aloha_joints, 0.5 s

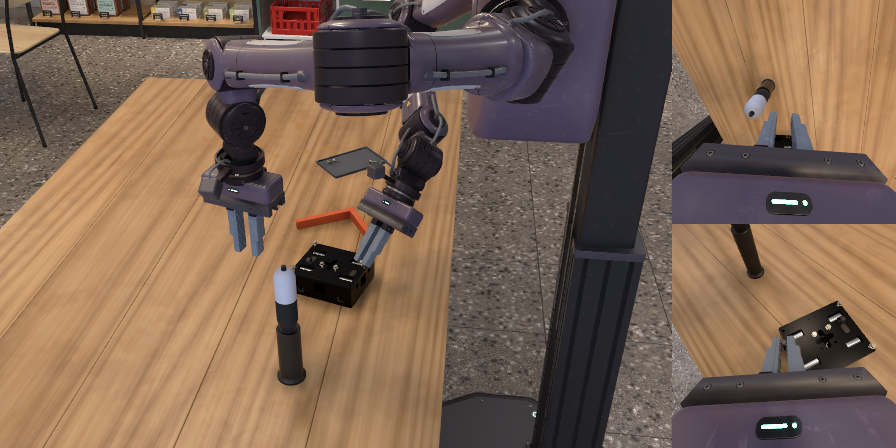R joints 52 37 -120 119 15 -45 -123, 304 45 86, 42 54 -73, 79 -61 0, 8. L joints 115 55 -124 111 -73 9 37, 448 269 252, 0 0 -100, 96 -28 0, 20. Torso joints 805. Base. Camera 144 1197 896, 15 -83 -53, -99 -17 -3
[2.008, 0.954, -2.156, 1.930, -1.276, 0.153, 0.643, 0.18, 0.905, 0.650, -2.090, 2.073, 0.257, -0.787, -2.142, 0.08, 0.805, 0.000, 0.000, 0.000]

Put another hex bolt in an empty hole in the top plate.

[2.008, 0.954, -2.156, 1.929, -1.275, 0.154, 0.642, 0.18, 0.904, 0.621, -2.059, 2.049, 0.208, -0.795, -2.104, 0.00, 0.805, 0.000, 0.000, 0.000]
